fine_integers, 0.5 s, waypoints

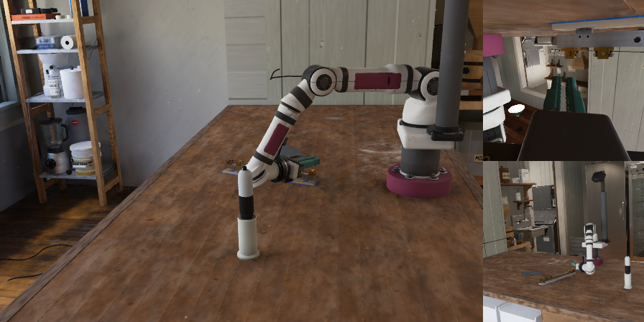R 290 2 72, -56 -82 -11, 81 -57 13, 6. Camera 206 1356 516, 20 -93 -31, -98 -20 -4
28954,213,7225,17615,7862,-14735,608

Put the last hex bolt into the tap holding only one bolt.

28991,235,6880,17652,7873,-14731,509
